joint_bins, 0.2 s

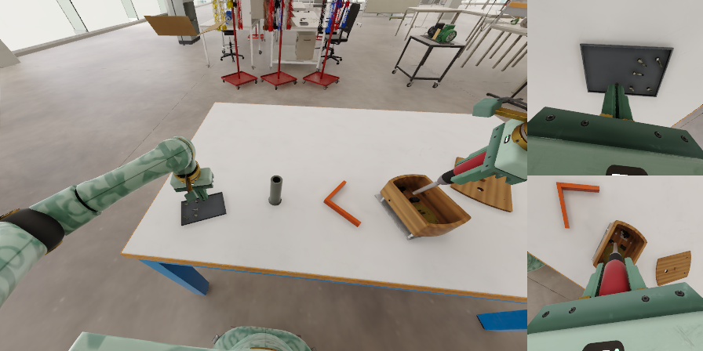R joints 78 77 -51 115 116 -113 12, 487 -409 1014, 34 -5 -94, 81 -49 32, 35. L joints 57 45 -55 103 95 -111 95, 508 246 804, 10 -4 -99, -20 98 -6, 2. Torso joints 264. Base. Head 6 48. Camera 176 7 1297, 67 6 -74, 10 -100 0

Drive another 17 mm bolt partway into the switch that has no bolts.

142 115 124 130 142 106 153 56 117 132 135 143 109 147 72 11 128 128 128 128 128 128
